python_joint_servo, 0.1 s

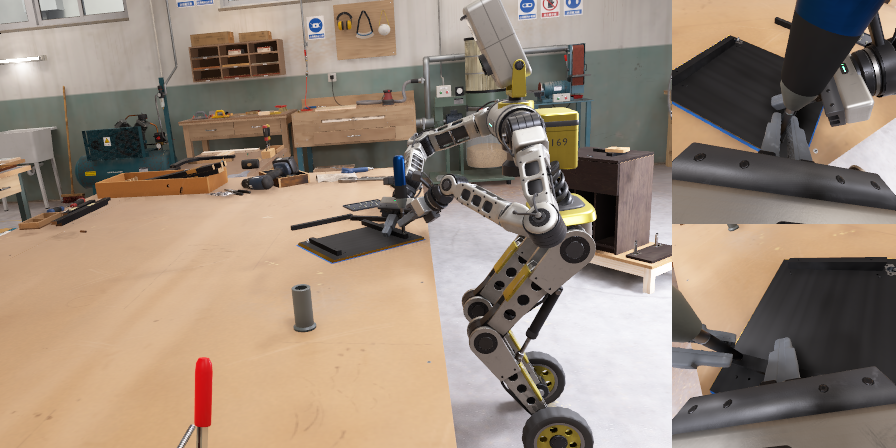R joints 72 18 -101 100 -148 30 47, 436 132 23, 36 73 -58, 90 -44 1, 0. L joints -8 51 -17 142 -151 53 15, 381 156 58, 69 -44 -57, -57 -82 -7, 10. Torso joints 313. Base. Camera 317 1846 521, 15 -95 -26, -99 -13 -8
right.servo_j([1.253, 0.321, -1.763, 1.752, -2.591, 0.527, 0.823])
right.gripper.move(0.000)
left.servo_j([-0.138, 0.883, -0.301, 2.473, -2.639, 0.926, 0.269])
left.gripper.move(0.010)
torso.move(0.313)
base.move(0.000, 0.000, 0.000)

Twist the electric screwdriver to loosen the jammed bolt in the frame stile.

right.servo_j([1.248, 0.307, -1.795, 1.722, -2.565, 0.534, 0.813])
left.servo_j([-0.125, 0.863, -0.305, 2.474, -2.669, 0.948, 0.282])
left.gripper.move(0.000)
torso.move(0.312)
